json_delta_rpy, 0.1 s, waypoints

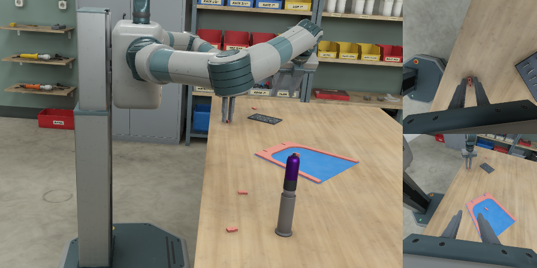R 529 -259 299, 0 59 -80, 100 0 0, 46. L 467 320 17, 0 0 -100, 93 37 0, 22. Base. Camera 55 -1655 632, 14 93 -33, 99 -13 6

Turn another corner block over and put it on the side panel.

{"right": {"position": {"x": -0.3, "y": -0.6, "z": -0.7}, "rotation": {"roll": 0.1, "pitch": 0.0, "yaw": 0.0}}, "left": {"position": {"x": -0.1, "y": 0.1, "z": 0.8}, "rotation": {"roll": 0.0, "pitch": -0.1, "yaw": -0.5}, "grip": 0.00}, "base": {"forward": 0.1, "left": 0.4, "turn_left": 0.0}}
